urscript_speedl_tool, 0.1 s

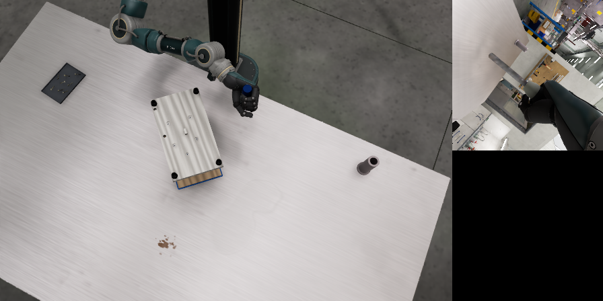R 68 1040 435, 5 10 -99, 99 16 7, 0, tips 35 63 103, 20 37 68, 5 36 68, -9 32 65, -21 30 63. Base. Camera 1310, 1 95 31, 100 -1 0

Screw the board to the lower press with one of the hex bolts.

speedl(in_tool([-0.046, -0.100, 0.049, 0.12, 0.15, -0.11]), a=5)
rq_move(255)
set_thumb([0.000, 0.000, 0.000])
set_index([0.000, 0.000, 0.000])
set_middle([0.000, 0.000, 0.000])
set_ring([0.000, 0.000, 0.000])
set_little([0.000, 0.000, 0.000])
set_base([0.000, 0.000, 0.00])
